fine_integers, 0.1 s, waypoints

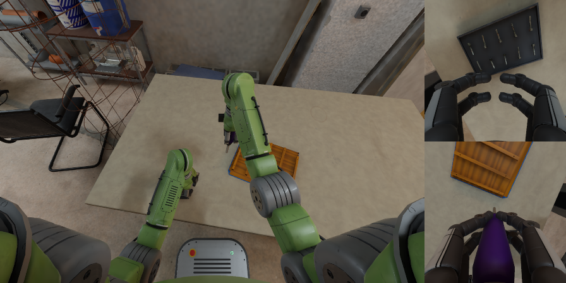R 522 -74 1000, 0 0 -100, -100 1 0, 3, tips 20 -10 145, 18 9 145, -18 13 146, -18 -17 146. L 382 104 804, -2 -3 -100, 93 -37 -1, 13, tips 18 14 131, 18 -14 131, -18 -14 130, -18 14 131. Base. Head 0 56. Camera 105 0 1592, 56 0 -83, 0 -100 0
52194,-7425,100004,22118,-22282,-65,303,1974,-1012,14454,1842,891,14516,-1842,1325,14560,-1842,-1703,14588,38176,10450,80428,25856,17612,-453,1265,1845,1438,13091,1842,-1427,13074,-1842,-1423,13047,-1842,1429,13054,0,0,0,1,9773

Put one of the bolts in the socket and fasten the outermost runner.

52140,-7495,100153,22142,-22305,-91,33,1840,408,13698,1842,-1515,13168,-1842,-1234,13231,-1842,1006,13293,37559,10460,79173,26284,16927,-460,1277,1845,1433,13091,1842,-1449,13087,-1842,-1384,13107,-1842,1477,13116,-15,-11,-1,11,9856
